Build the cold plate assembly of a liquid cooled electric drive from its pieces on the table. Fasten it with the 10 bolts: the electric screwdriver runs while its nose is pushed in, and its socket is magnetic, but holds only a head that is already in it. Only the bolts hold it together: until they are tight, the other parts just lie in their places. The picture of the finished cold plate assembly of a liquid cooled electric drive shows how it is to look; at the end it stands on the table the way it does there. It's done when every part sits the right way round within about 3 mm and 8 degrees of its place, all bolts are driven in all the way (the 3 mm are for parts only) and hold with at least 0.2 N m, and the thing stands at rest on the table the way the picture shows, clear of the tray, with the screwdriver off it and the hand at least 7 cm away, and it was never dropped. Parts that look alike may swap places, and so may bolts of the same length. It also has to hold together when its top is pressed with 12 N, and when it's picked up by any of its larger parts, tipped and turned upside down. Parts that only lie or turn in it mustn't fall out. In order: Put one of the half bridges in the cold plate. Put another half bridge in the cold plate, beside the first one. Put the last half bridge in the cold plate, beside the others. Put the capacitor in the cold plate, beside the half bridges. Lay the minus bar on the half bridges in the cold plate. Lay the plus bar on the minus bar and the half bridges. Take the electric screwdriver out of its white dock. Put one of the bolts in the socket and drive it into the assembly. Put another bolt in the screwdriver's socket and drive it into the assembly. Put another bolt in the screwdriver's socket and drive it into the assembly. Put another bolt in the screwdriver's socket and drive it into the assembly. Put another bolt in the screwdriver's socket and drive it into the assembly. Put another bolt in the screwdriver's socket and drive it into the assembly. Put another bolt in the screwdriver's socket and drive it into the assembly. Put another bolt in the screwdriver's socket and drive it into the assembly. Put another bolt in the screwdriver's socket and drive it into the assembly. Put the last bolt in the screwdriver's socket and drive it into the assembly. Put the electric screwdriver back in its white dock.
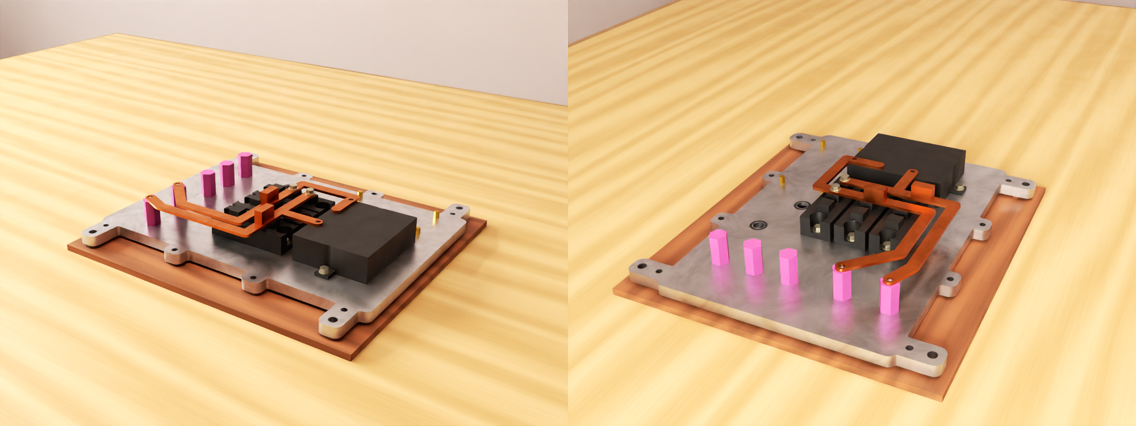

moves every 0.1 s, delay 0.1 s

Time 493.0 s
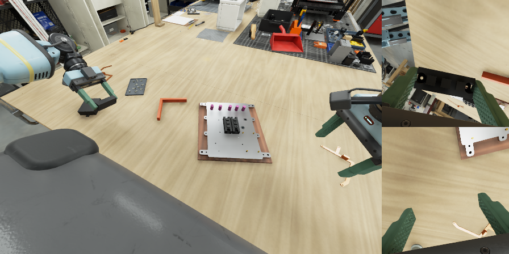C552 R580576290500600500506500600091e621526225 L420592350555568451541530586076e371542303 E528552

hold
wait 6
L503500500502502499500
L511501499506505497500
L521502499511510494500
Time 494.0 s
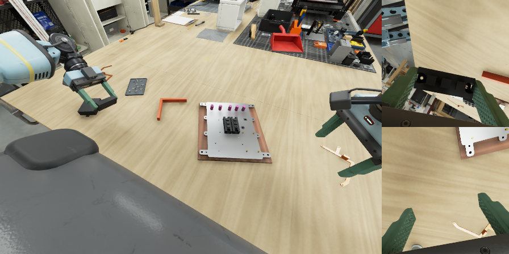C552 R580576290500600500506500600091e621526225 L422592350554568451545526586076e371542303 E528552

L532503499517515490500
L542503499522520487500
L547503498525523486500
L550503497527525486500
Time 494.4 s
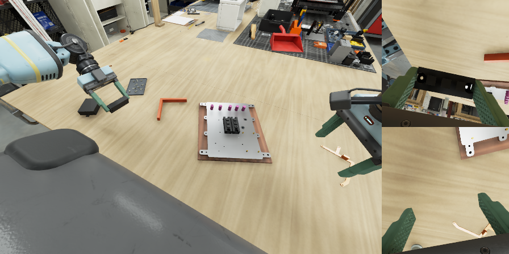C552 R580576290500600500506500600091e621526225 L436593349554572457566496575076e373542305 E528552

L549503498527526486500
L549504499527527487500
L549504499527527488500
L549504499527527490500e518498516
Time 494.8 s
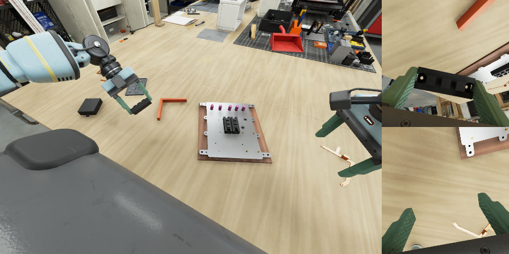C552 R580576290500600500506500600091e620526225 L460595348553578467584455528076e379543310 E528552

L549503498527528491500
L550503497527528491500
L551505496526529492500
L551505497526529493500e529501520
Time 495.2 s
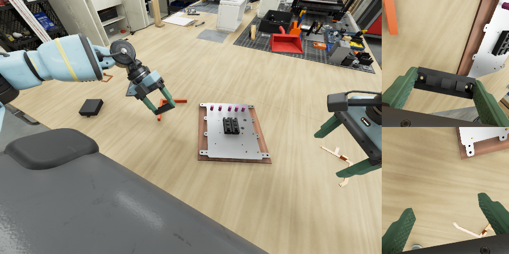C552 R580577290500600500506500600091e621527225 L482598347551583476577444471076e389545319 E528552

L550505497526529494500
L549504496526530495500
L549503497526531495500
L549507498525530496500
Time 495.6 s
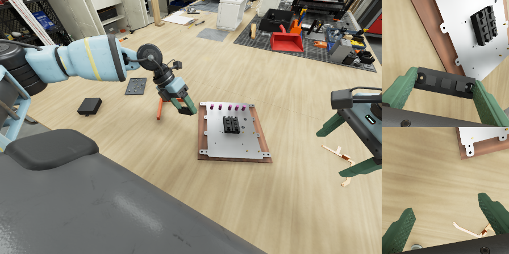C552 R579575290500600500506500600091e620526225 L503598345549586486548460422076e404544326 E528552

L548507499524529498500
L545508498523528499500e542499511
L540511498521526499500
L533517498517521500500
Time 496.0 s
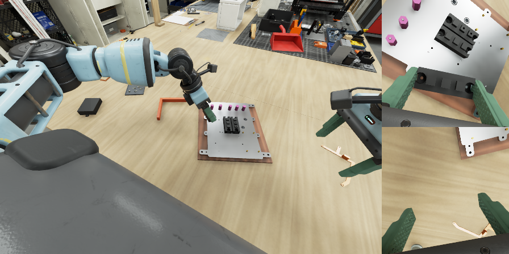C552 R580576290500600500506500600091e620526225 L521602345548588494513486402076e422545331 E528552

L521525498511513500500
L511525500506507500500
L503521500
L501514500
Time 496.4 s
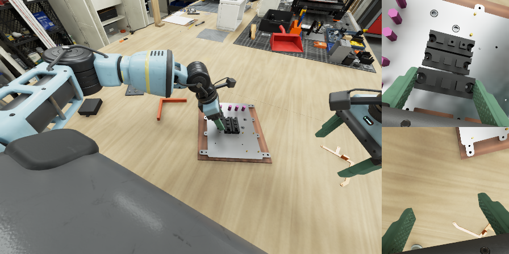C552 R580576290500600500506500600091e620526225 L529613344547588498495501400076e429550332 E528552

L500507500
hold
hold
L499500500
hold
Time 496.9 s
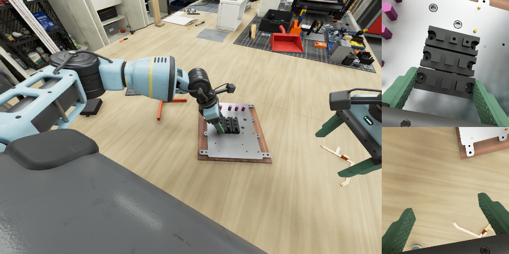C552 R580576290500600500506500600091e620526225 L529615344547588498495501400076e429551332 E528552

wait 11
L500501500
L500503501
L500504501
L501503500
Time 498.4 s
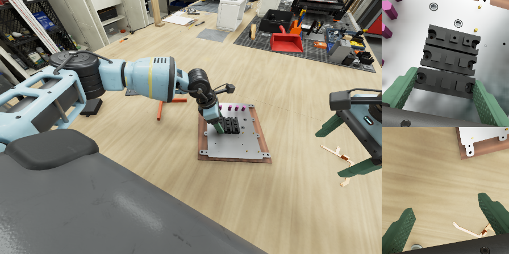C552 R580576290500600500506500600091e620526225 L529616344547588498495501400076e429551332 E528552

L500503500
L500503500
hold
hold
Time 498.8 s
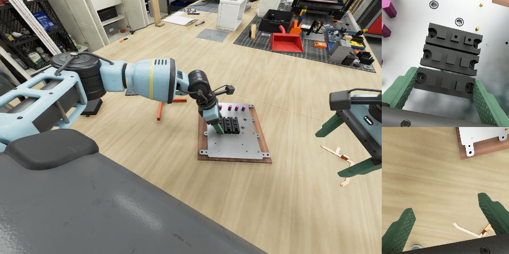C552 R580576290500600500506500600091e621526225 L529617344547588498495501400076e429552332 E528552

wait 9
L500501500500500500514
hold
hold
hold
hold
hold
hold
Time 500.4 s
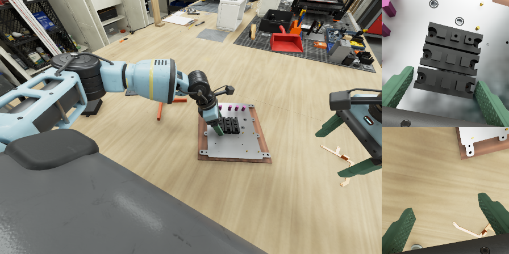C552 R580576290500600500506500600091e620526225 L529617344547588498495500400090e429552332 E528552

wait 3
L500499500
L500493500
L500486500
L500477500
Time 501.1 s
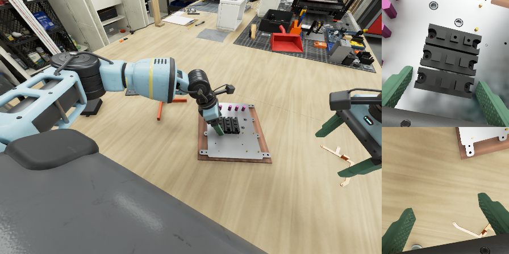C552 R580576290500600500506500600091e621526225 L529613344547588498495500400090e429551332 E528552

L498470500e496483501
L498472499
L499480500
L500489500
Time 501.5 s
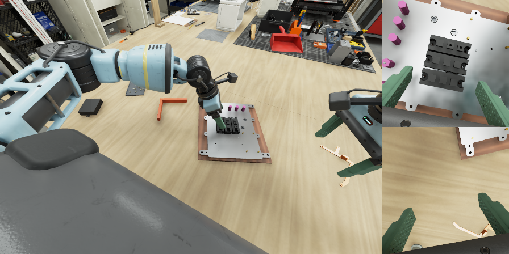C552 R580576290500600500506500600091e621526225 L528603344547588498495501400090e427545332 E528552

hold
hold
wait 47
L499500500
L492501502498496501500
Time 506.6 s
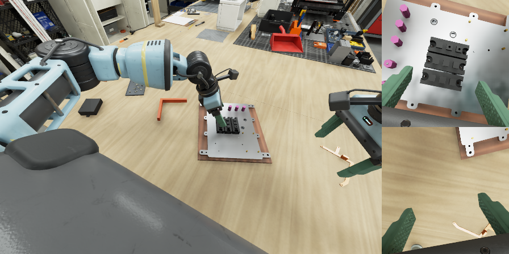C552 R580576290500600500506500600091e621526225 L528602344547588498495501400090e427545332 E528552

L483501504495491502505
L471500507492484503500
L462500508490478503500
R500500500 L455500508488475504500
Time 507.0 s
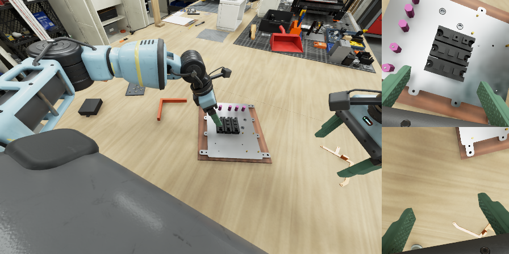C552 R580576290500600500506500600091e621526225 L517602347544590499518490402095e418544331 E528552

L451500509487473505500e465493491
L449499511488472506500
L448500511488472506504
L449500510488472505500
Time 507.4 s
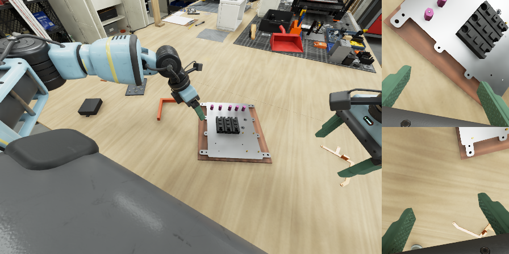C552 R580576290500600500506500600091e620526225 L498602351538593499552478417098e403542326 E528552

L450501510489471505500
L451501510490471505500
L452501511491471506500
L452499512491471506500e477495485
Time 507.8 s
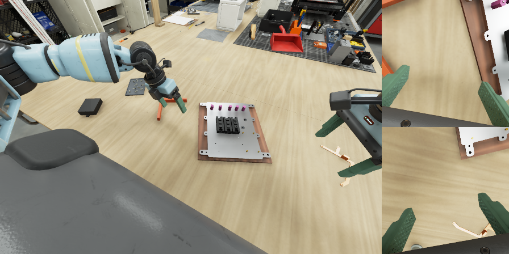C552 R580576290500600500506500600091e621526225 L474602356531595499586472457099e390542319 E528552

L452498512491471505504
L451499510492471505500
L450500509492470505500
L450500510493470505500
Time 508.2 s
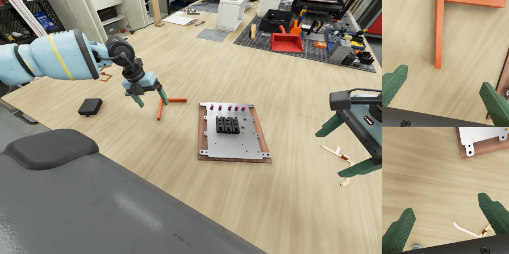C552 R580576290500600500506500600091e621526225 L455602360525597499597475496103e380541312 E528552

L450501511493470505500
L449500511494470505500
L448499511495470506500
L449499511495470506504
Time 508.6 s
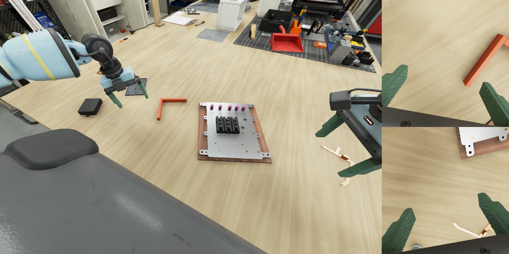C552 R580576290500600500506500600091e621526225 L430601365517599500587485546103e373541305 E528552

L449500511495470505503
L448500511496470505500
L448500511497469505500
L451499510498469505500
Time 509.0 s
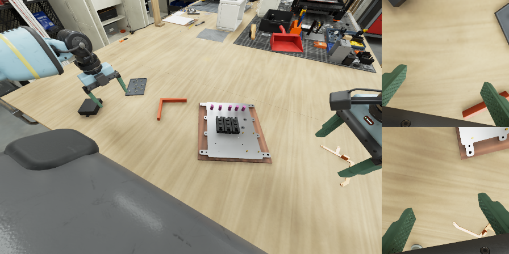C552 R580576290500600500506500600091e621526225 L411601369511599499563494578106e369541301 E528552

L453499510498470505503
L452500510498471505500
L452503509499472505500
L457510507500475504500
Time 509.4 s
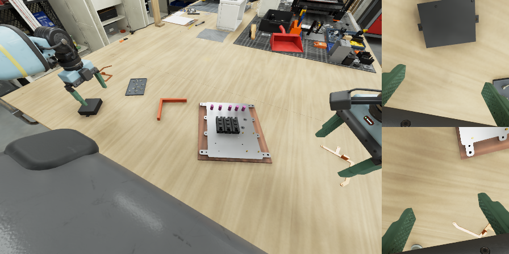C552 R580576290500600500506500600091e620526225 L390601374504600499522500597109e368541299 E528552

L466517506500480503500
L481520504500488502500
L494517502
L499510501500499501500
